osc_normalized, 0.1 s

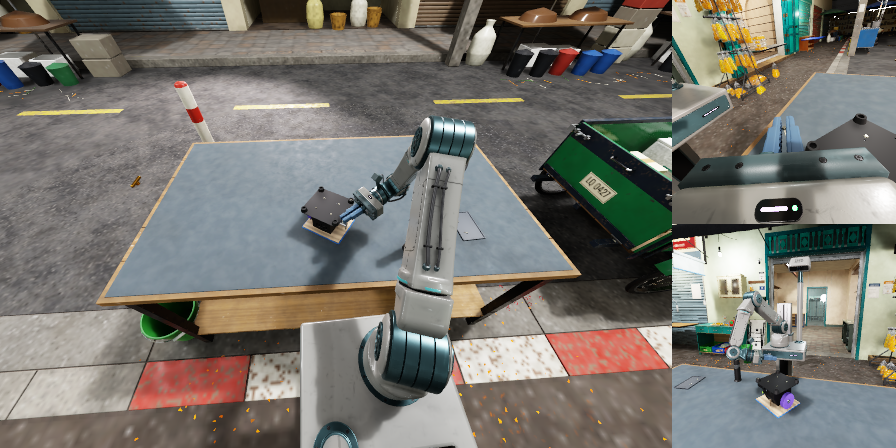R 476 65 182, -43 88 -21, 90 44 0, 6. Base. Camera -1 143 756, 62 -6 -78, -10 -99 0

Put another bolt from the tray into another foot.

[0.001, 0.007, -0.050, 0.008, 0.006, -0.003, 1.00, 0.000, 0.000, 0.000]
